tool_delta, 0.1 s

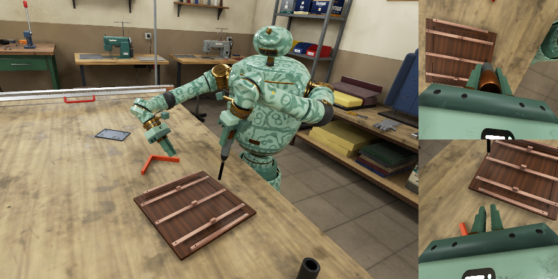R -110 504 858, 62 72 -32, -31 -14 -94, 12. L 91 380 751, -20 96 22, 79 3 61, 30. Base. Camera 598, 4 45 89, 100 -8 0

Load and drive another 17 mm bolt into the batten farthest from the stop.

R465480471504489483500 L493504513496492501470
